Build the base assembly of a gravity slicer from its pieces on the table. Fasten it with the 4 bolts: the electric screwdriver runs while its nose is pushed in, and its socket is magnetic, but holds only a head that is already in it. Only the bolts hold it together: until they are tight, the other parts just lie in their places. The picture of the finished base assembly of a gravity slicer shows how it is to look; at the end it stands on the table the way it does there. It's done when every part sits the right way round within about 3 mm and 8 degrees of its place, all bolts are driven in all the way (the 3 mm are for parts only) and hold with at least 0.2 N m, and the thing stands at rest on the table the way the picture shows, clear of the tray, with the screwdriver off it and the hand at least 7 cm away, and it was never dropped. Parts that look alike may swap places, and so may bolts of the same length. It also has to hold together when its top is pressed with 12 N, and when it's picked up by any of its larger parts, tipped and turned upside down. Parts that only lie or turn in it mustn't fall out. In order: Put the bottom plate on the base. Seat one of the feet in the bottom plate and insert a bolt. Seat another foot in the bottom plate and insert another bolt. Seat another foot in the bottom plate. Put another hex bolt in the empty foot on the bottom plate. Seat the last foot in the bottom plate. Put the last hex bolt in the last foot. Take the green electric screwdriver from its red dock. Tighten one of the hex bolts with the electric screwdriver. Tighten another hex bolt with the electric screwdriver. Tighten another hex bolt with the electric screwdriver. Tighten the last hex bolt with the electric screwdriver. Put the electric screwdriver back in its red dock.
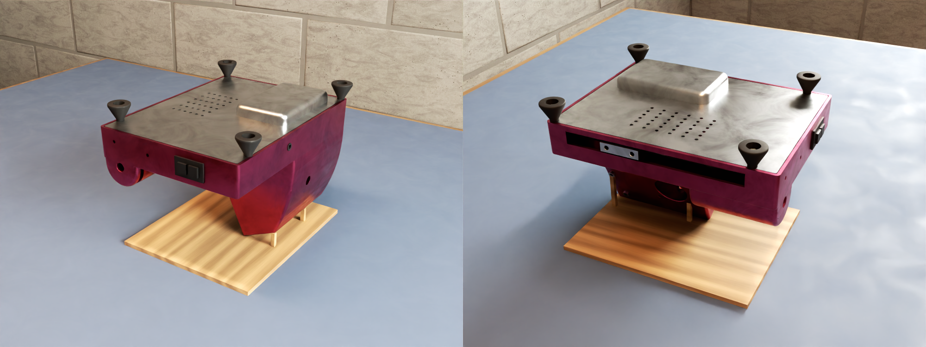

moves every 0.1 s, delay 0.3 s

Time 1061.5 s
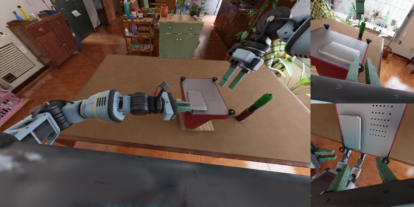C553 R576575328465589471587542525060e617519272 L537590313595526514516496401015e409580295

R554503500521492507500e524513465
R553505500521492506500
R552507500522492505500
R551509500522492504500
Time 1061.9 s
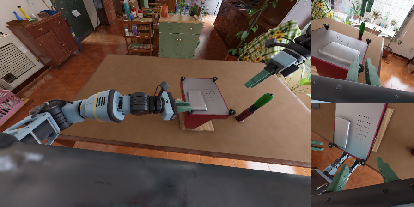C553 R599574328455589494577542548065e631525256 L537590313595526514516496401015e409580295

R548511500521493503500
R545514501521494502500
R541516502520494502500
R536518501518495501500
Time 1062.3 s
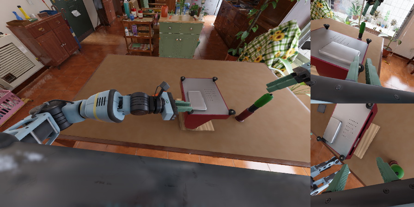C553 R621577328447583517567528569065e639532243 L537590313595526514516496401015e409580295

R528521501515496500500
R520523502512497500500
R512523503508498500500e499506502
R506522503505499500500
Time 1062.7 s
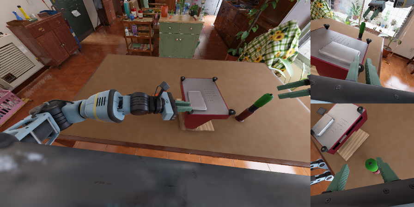C553 R636583328443576533561512578065e641538238 L537590313595526514516496401015e409580295

R501517504
R499515504
R497510503
R497506502
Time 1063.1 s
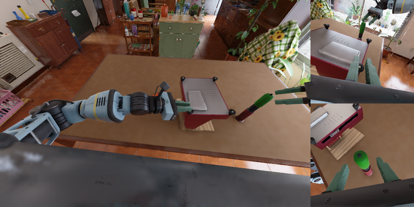C553 R643593329442570541558501581065e641541238 L537590313595526514516496401015e409580295

R498503501
hold
hold
hold
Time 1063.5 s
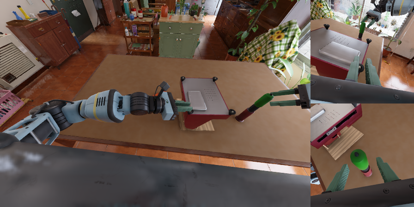C553 R642598331442570541558501581065e641543240 L537590313595526514516496401015e409580295

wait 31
R499501501
R497504501
R493508502
R490512504
R489513506
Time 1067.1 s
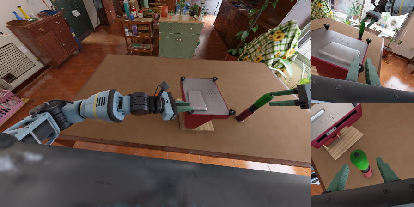C553 R642598331442570541558501581065e641543240 L537590313595526514516496401015e409580295

R489513507
R491510506
R494508504
R497504502
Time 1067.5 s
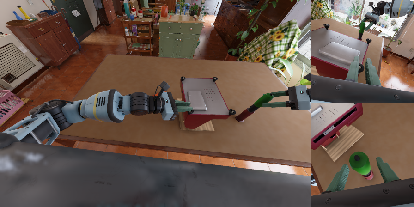C553 R637603333442570541558501581065e640545241 L537590313595526514516496401015e409580295

hold
hold
R500500500500500499460
R500500500500500499460
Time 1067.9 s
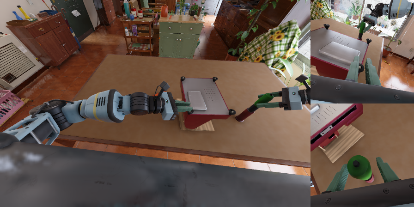C553 R635606334442570541558501581065e640546242 L537590313595526514516496401015e409580295

R500500500500500500460
hold
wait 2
R500500500500500500460
R500500500500500500460
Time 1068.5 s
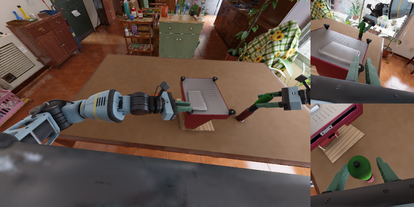C553 R635606334442571541558500581065e640546242 L537590313595526514516496401015e409580295

R500500500500500500490
R500500500500500500490
R500500500500500500490
hold
